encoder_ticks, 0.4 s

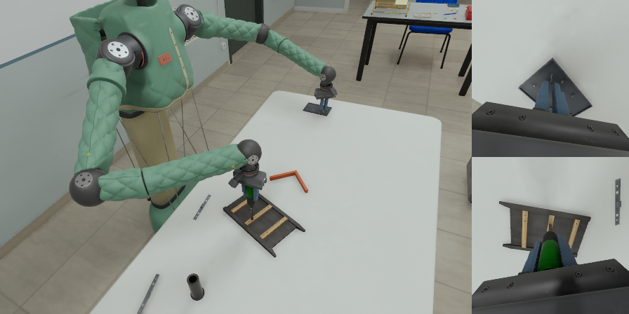R joints 51 58 -61 110 69 -92 -44, 702 -348 160, 0 -1 -100, -100 0 0, 31. L joints 43 63 -59 89 70 -77 -34, 738 555 29, 0 0 -100, -84 -54 0, 9. Torso joints 768. Camera 1070 -1028 1011, -40 65 -65, 88 46 -8
2625,2708,1355,3296,2834,1005,1548,31,2532,2761,1376,3059,2842,1171,1657,9,768

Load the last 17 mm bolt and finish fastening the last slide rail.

2622,2707,1353,3295,2829,1009,1549,0,2543,2742,1384,3057,2836,1148,1738,19,768
